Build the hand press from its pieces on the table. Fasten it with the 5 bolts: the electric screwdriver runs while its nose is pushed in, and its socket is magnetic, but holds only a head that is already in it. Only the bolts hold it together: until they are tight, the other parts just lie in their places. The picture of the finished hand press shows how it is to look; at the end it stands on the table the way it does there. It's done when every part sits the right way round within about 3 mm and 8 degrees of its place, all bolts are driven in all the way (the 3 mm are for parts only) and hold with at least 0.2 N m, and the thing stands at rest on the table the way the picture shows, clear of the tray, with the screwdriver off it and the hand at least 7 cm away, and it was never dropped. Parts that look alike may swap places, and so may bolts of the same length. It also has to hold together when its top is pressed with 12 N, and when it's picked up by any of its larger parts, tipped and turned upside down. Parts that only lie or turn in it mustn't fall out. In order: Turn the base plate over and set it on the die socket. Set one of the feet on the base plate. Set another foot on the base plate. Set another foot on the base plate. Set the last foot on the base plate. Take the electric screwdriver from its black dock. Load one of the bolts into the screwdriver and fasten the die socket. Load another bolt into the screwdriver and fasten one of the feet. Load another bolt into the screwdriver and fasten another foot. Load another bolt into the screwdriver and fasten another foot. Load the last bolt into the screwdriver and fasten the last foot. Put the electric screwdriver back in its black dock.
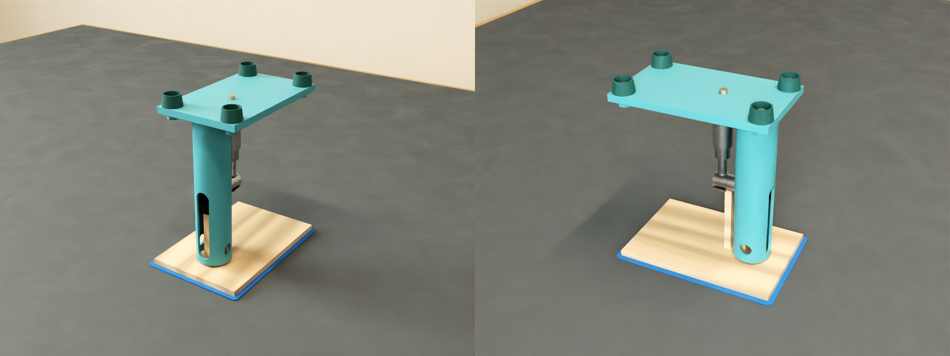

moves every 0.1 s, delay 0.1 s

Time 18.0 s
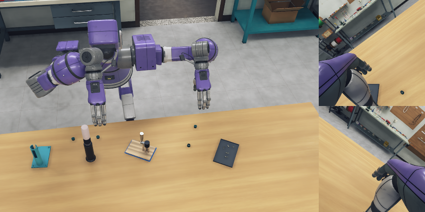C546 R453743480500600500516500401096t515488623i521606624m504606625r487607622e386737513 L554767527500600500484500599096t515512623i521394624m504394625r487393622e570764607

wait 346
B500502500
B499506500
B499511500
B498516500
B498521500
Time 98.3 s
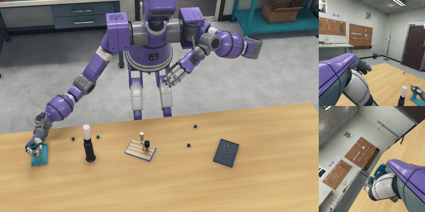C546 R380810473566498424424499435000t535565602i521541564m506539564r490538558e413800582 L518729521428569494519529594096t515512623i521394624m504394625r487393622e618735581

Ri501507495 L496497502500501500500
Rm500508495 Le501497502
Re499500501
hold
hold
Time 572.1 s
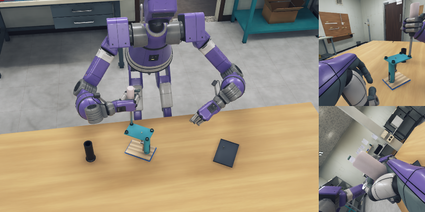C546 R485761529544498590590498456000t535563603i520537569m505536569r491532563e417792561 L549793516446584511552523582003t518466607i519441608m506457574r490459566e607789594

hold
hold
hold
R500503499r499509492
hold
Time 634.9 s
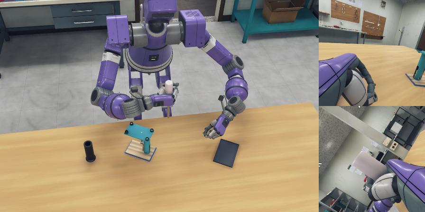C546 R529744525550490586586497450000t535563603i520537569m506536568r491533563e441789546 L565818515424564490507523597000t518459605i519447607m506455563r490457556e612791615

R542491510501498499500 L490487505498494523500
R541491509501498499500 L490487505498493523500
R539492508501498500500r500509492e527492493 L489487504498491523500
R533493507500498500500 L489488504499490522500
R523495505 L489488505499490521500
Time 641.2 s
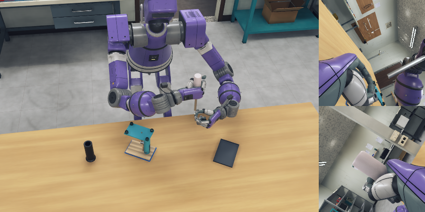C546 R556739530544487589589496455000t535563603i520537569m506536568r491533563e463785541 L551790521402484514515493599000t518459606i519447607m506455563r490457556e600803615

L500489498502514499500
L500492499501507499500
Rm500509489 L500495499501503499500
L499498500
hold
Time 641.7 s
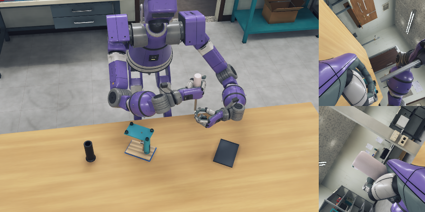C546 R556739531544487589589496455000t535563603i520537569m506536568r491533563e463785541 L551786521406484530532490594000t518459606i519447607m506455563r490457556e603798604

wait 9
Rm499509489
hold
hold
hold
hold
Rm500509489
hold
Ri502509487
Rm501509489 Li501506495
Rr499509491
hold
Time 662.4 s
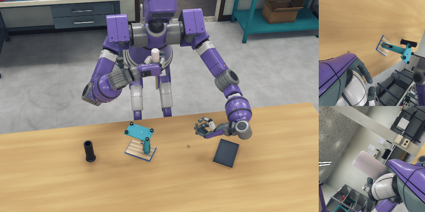C546 R510715540545487588589496454000t535563603i520537569m506536568r491532563e432781543 L555797516425480563540411520003t518466606i518441608m507456573r490460566e594776566

R495497501r499509492 L497511499513506479500e489476481
L497510498511505478500e488477483
L497510499509504478500
L498511500508504477500e489485488
Rm500509489 L497511500507503475500
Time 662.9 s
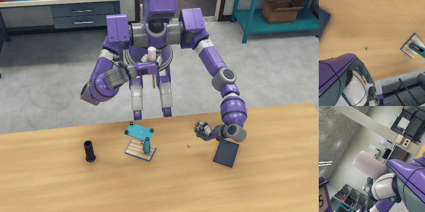C546 R508714541544487589589496455000t535563603i520537569m505536568r491532563e430780543 L553804516426495567503400497003t518466606i518441608m507457575r490460566e588766557

L497510499505502475500
L496510499503501475500
Rm501509489 L496510499501501475500
L496510500499500475500
L495509500497499475500
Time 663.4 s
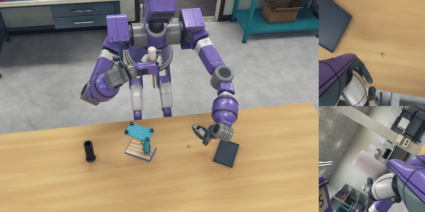C546 R508714541544487589589496455000t535563603i520537569m505536568r491532563e430780543 L552810516432525569457410490003t518466606i518441608m507457575r490460566e584760553

L496509500495498476500e504489499
L495510501494498476500
R500499500i502509488 L496509501492497477500
L495508501490497477500
L496507501489496478500
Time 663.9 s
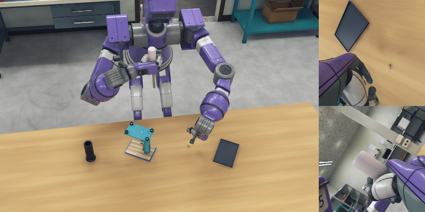C546 R508714540544487589589496455000t535563603i520537569m506536568r491532563e430780543 L550817516448560561423437497003t518466606i518441608m507457575r490460566e585755553

Ri501509488 L495508502487495479500
L495509502486495480500
L496509503486495480500
L495508503485495481500
Rm500510489r500509493 L496509502483495482500e494496497
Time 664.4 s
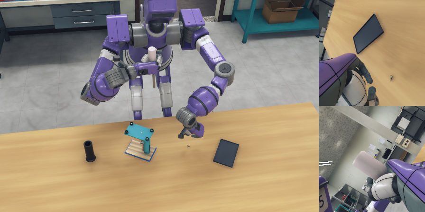C546 R508714540544487589589496455000t535563603i520537569m506536568r491532563e430780543 L549822516473588539404471500003t518466606i518441608m507457575r490460566e585753552

L496509502482494484500
L496509503482494484500
L496512503484495486500
L497512502487496489500
Rr499509492 L499511502491497493500
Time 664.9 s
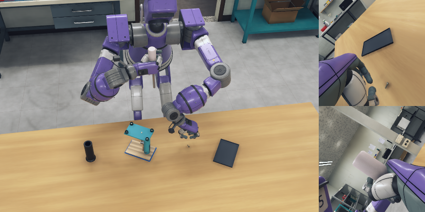C546 R508714540544487589589496455000t535563603i520537569m506536568r491533563e430780543 L547828516498600507400498496003t518466606i518441608m507457575r490460566e581753550

L500509501495499496500
Rm499509489
L500501500
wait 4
Rm500510489
hold
hold
hold
Rm501510489
hold
hold
hold
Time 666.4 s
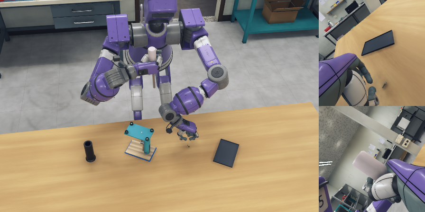C546 R508714540544487589589496455000t535563603i520537569m505536568r491533563e430780543 L547831516503600500400503494003t518466606i518441608m507457575r490460566e578756550

hold
hold
hold
hold
hold
Rr499509492
hold
Rm500509489
hold
hold
hold
hold
hold
hold
Rm499510489
hold
hold
hold
hold
hold
Rm500510489
Ri502509488
Rm501510489
hold
hold
hold
hold
hold
Ri501509488r499509491
hold
hold
hold
hold
hold
Rr499509492
hold
Rm500510489
hold
hold
hold
hold
hold
Rr500509492
hold
Rm499510489
hold
hold
hold
hold
hold
Rm500510489
hold
Rr499509493
Rm501510489
hold
hold
Rr499509492
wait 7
Rm500509489
hold
L500501498500498500500
L501503495500496500500
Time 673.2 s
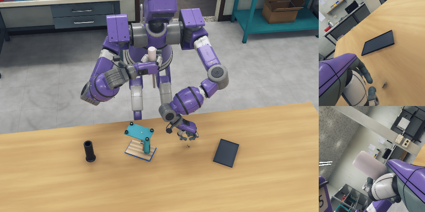C546 R508714540544487589589496455000t535563603i520537569m506536568r491533563e430780543 L547831516503600500400503494003t518466606i518441608m507457575r490460566e578756550

L501506493500494500500
L502509490500492500500
Rm499510489 L502511491500492500500
L501511493499494500500
L500508496499497500500
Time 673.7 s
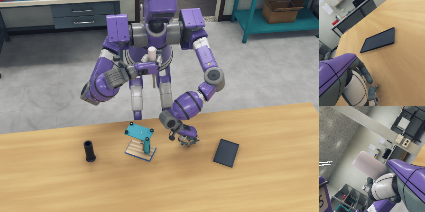C546 R508714540544487589589496455000t535563603i520537569m505536568r491533563e430780543 L548836512503600501402503481003t518466606i518441608m507457575r490460566e575759549

L499505499
L500503500
hold
Rm501509489
hold
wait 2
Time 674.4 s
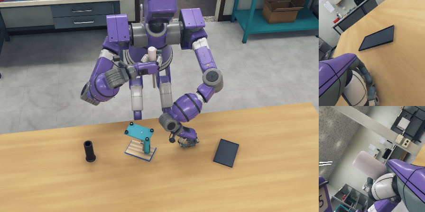C546 R508714540544487589589496455000t535563603i520537569m506536568r491533563e430780543 L548838511503600500402503480003t518466606i518441608m507457575r490460566e573761549

Rr499509491 L500500500
L500501500
hold
L500502500i500501500
hold
Lt500497499i500503499m500500498r500500499
Lt500494497i501506497m500500497r500500497
Lt500493497i501506497m500500497
Lm500500497r500500497
Rr500509492 L500501500i500503499m500500497r500500497
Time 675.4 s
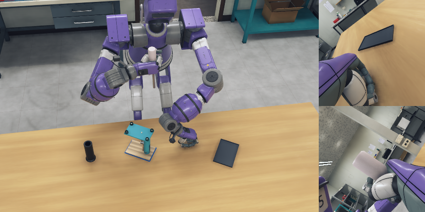C546 R508714540544487589589496455000t535563603i520537569m506536568r491532563e430780543 L548838511503600500402503480000t518460604i519446605m507457571r490460564e573761549

Lm500500497
Rm500510489 Lt501497500i501504499m500500497r500500497
Rr499509492 L500502501t500498500i500503499m500500497
Lt500500501i500501500m500500497r500499498
Lm500499499
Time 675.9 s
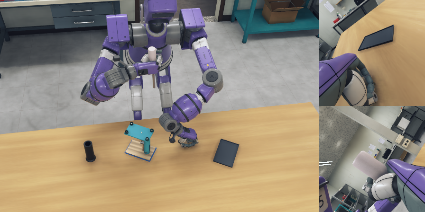C546 R508714541544487589589496455000t535563603i520537569m506536568r491533563e430780543 L548838511503600500402503480000t518460604i519446606m507456566r490460559e573761549

Lr500499500
Lt500499500i500502500m500500501
Lt500498500
Lt501497499i501503499
Lt501496499m500500499r500499499
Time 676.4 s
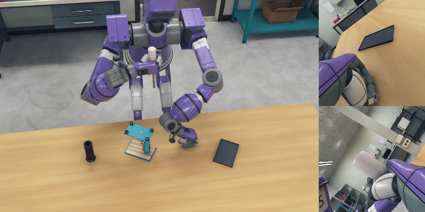C546 R508714541544487589589496455000t535563603i520537569m506536568r491533563e430780543 L548838511503600500402503480000t518461605i519446606m507456566r490458559e573761549

Lt501495498i501504498m500499498r500499498
Lr500499498e503550520
Li500505498m500499498
Lr500500499
L502503501500499499500
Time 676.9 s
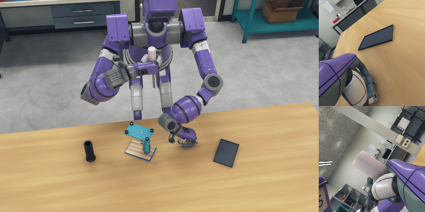C546 R508714540544487589589496455000t535563603i520537569m506536568r491533563e430780543 L548838511503600501402503480000t518460604i519447606m507455564r490457557e574773554

Rm499509489 Lm500500499
hold
L501502500t500498500i500503499
Rr499509493 Lt500499500i500502499m500501502r500500501
Lm500501503r500501502
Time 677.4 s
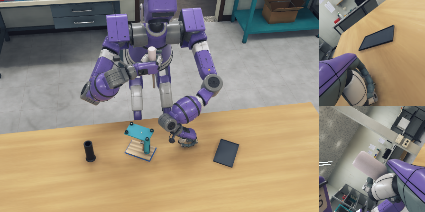C546 R508714541544487589589496455000t535563603i520537569m505536568r491533563e430780543 L548838511504600500402504479000t518460604i519447606m507455563r490457556e574774554

Lm500501503r500501503
Rm500510489 Lm500500503
hold
hold
Rm501509489r499509492
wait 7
Ri502509487
Rr500509492
hold
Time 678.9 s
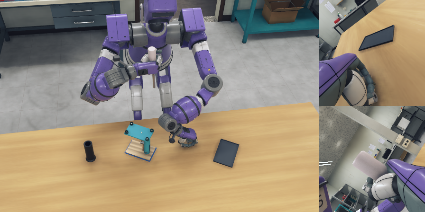C546 R508714541544487589589496455000t535563603i520537569m506536568r491533563e430780543 L548838511504600500402504479000t518460604i519447606m507456567r490458559e574774554

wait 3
Rm500509489 L501499500501501501500
Rr499509492 L501495500502501502500
R505502499 L501490500504503506500e510491498
R510505498 L502487499507506510500t500498500e514483497
R520510495m499509489 L503488498510509513500t501497499i501503498e516478497
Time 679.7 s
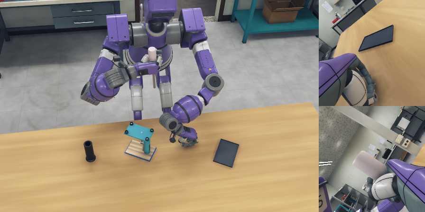C546 R509714540544487589589496455000t535563603i520537569m506536568r491533563e431780543 L548836511500600503402500482000t518460605i519447606m507456567r490458559e576772554

R529515493 L503491498512511516500i501504498m500500499r500500499e515477497
R536519492 L503493499513511518500t501496499m500500498e515479499
R540520492 L503492498512511520500t500495498i500505497m500500497r500499498
R541521492i501509488 L502493498511511520500i501506497r500499498
R543523492 L502494499510511521500t500495498m500499498r500499498
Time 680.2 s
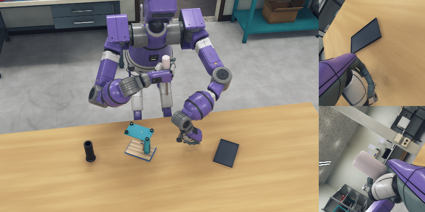C546 R524722537544487589589496455000t535563603i520537569m505536568r491533563e441783542 L549831511474593526404473498000t518460605i519447607m507456565r490458558e584762554

R542522492m500509489 L502495499508510521500
R542522492 L502495499507509522500i501506496
R539521492 L502495499505509522500r500500499
R535519493 L502495500504509523500m500500499
R527515495m501509489 L502494501502508524500t501494497
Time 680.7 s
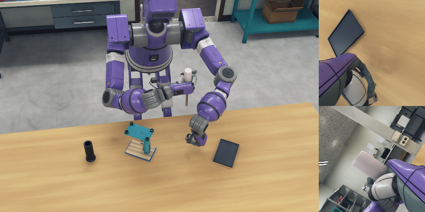C546 R547735532544487589589496455000t535563603i520537569m505536568r491533563e458786541 L548827511447571547422437508000t518460606i520447607m507455563r490457556e589763557

R518509497 L501493501501507524500e510504508
R509504499 L501494501499506524500
R503501500 L501494501497505524500
L502494501495504524500
L502494501494503524500
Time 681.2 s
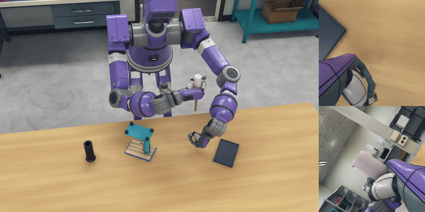C546 R556740530544487589589496455000t535563603i520537569m506536568r491533563e464786542 L548823512428543555459410516000t518460606i520447607m507455563r490457556e594767561

R500499500 L502494502492501524500
L501494503490500523500
L502493504489499522500
L502493504488498522500
Rr499509491 L502494503486496521500
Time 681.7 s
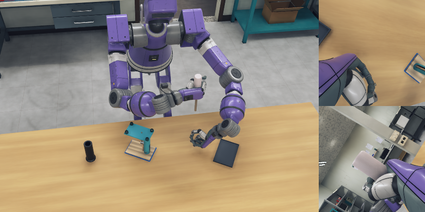C546 R556739530544487589589496455000t535563603i520537569m506536568r491533563e464786542 L549818513417518552500405532000t518460606i520447607m507455563r490457556e600774570

Rm500509489 L502494503485495520500
L502493503485494518500
L501493503484492518500
L501493504484491517500
L500494504483490515500
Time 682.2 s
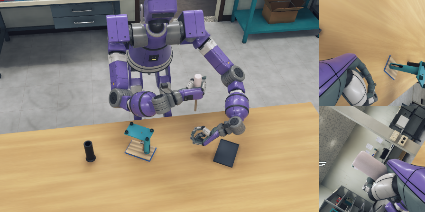C546 R556739530544487589589496455000t535563603i520537569m506536568r491532562e464786542 L549814514409500542527424558000t518460606i520447607m507455563r490457556e605783583

Rr499509492 L500493504483488514500
L500493505483487513500
L501493505483486511500
L501493505483485510500
L501493505484483509500
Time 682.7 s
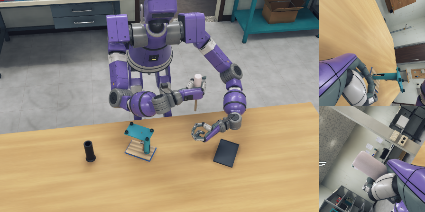C546 R556739530544487589589496455000t535563603i520537569m506536568r491532563e464786542 L549810515404488523526454585000t518460606i520447607m507455563r490457556e607792599

L500492505485482508500e492517533
L500492505485481506500
L500493505486480504500
Rm499510489 L499492506487479503500e473524535
L499492506488478501500
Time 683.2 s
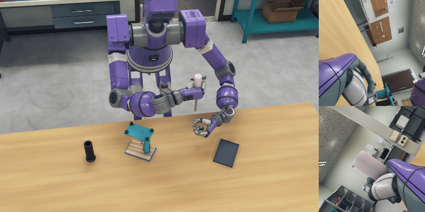C546 R556739530544487589589496455000t535563603i520537569m506536568r491532563e464786542 L550805517402479495498483599000t518459606i520447607m507455563r490457556e601802617

L500492506490477500500
L500491506492477499500
L500490506494478497500
Rm500509489 L499491506495480496500
L499493505496485498500
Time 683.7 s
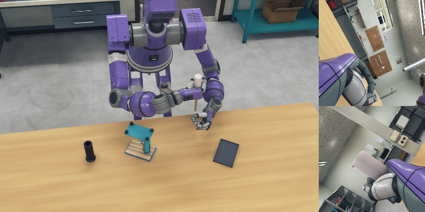C546 R556739530544487589589496455000t535563603i520537569m505536568r491532563e464786542 L550800519412478459458501591000t518459606i520447607m507455563r490457556e585812634

Rr499509493 L499494503498490499500
Rm501510489
L500499501499499500500
hold
hold
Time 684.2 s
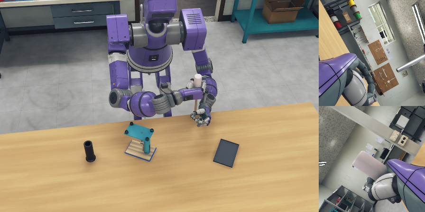C546 R556739530544487589589496455000t535563603i520537569m506536568r490533563e464786542 L551798520419478446444506582000t518459606i520447607m507455563r490457556e577814639

hold
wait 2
Le494501500
Le487504500
Le483505499
Rr500509492 Le483505499
